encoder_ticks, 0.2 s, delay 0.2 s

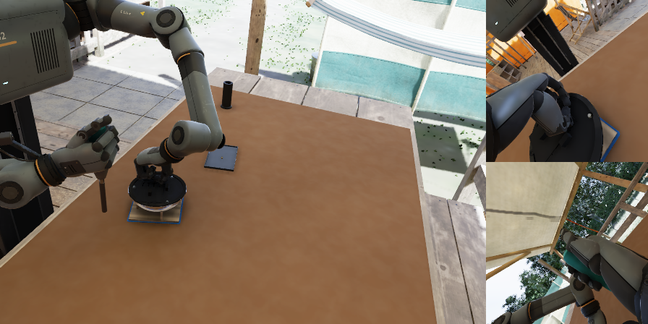R joints 6 58 -31 123 34 23 111, 518 -105 1083, -1 95 32, 98 -4 17, 0, tips 69 94 78, 24 36 85, 6 25 70, -12 22 62. L joints 90 31 -117 63 -35 86 39, 474 58 824, -7 4 -100, 99 14 -7, 0, tips 17 -38 107, 24 -53 109, 6 -44 66, -13 -42 59. Torso joints 613. Base. Camera 1046 -617 1478, -35 76 -55, 87 48 10
2111,2707,1700,3442,2437,2310,3316,0,69,94,78,24,36,85,6,25,70,-12,22,62,3073,2401,716,2768,1646,3030,2491,0,17,-38,107,24,-53,109,6,-44,66,-13,-42,59,613,0,0,2048

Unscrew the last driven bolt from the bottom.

2110,2707,1697,3440,2432,2313,3315,0,66,95,79,24,34,79,6,26,65,-12,24,57,3047,2469,734,2821,1695,2938,2612,0,18,-41,107,24,-48,106,6,-44,67,-13,-41,60,617,0,0,2048
